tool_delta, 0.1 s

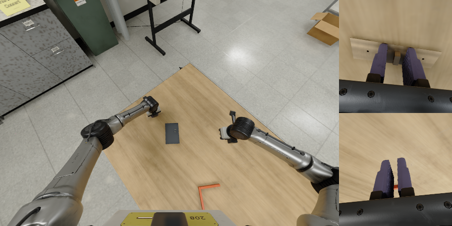R 302 663 125, 0 100 0, 100 0 1, 10. L -114 834 321, 0 100 1, 91 0 41, 27. Base. Head 0 69. Camera 1612, 0 93 37, 100 0 0

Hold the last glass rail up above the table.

R500500500 L500500500500500500474
